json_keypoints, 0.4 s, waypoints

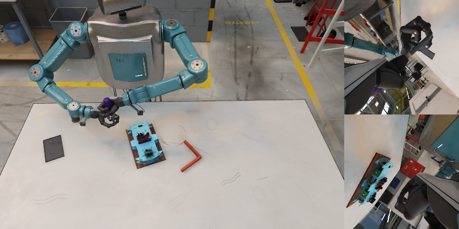R 465 -52 149, 70 68 -22, -70 71 -2, 0, tips 19 41 105, 19 53 107, 7 45 63. L 507 -100 276, 73 -66 -16, 68 72 16, 0, tips 37 -65 102, 20 -35 71, 6 -35 71. Base. Camera 1229 234 1148, -64 0 -77, 1 100 -1
{"right": {"points": [381.4, -133.6, 174.9, 472.3, -59.0, 149.1, 458.3, -44.7, 148.7], "thumb": [19.2, 40.6, 105.5], "index": [19.0, 53.3, 107.0], "middle": [6.6, 44.8, 63.0]}, "left": {"points": [418.6, -21.4, 296.0, 513.6, -93.1, 277.8, 500.0, -107.5, 274.7], "thumb": [36.5, -65.4, 101.7], "index": [19.8, -35.3, 71.5], "middle": [5.9, -34.6, 70.7]}, "base": [0.0, 0.0, 0.000]}

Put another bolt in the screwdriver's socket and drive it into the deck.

{"right": {"points": [378.3, -131.9, 175.4, 472.5, -61.5, 149.6, 459.2, -46.6, 149.2], "thumb": [18.8, 44.6, 103.1], "index": [19.8, 49.5, 104.9], "middle": [6.5, 44.8, 63.6]}, "left": {"points": [418.6, -21.4, 296.7, 513.5, -93.2, 278.3, 500.0, -107.5, 275.1], "thumb": [33.6, -75.0, 95.7], "index": [22.4, -46.3, 54.5], "middle": [6.3, -43.5, 56.5]}}
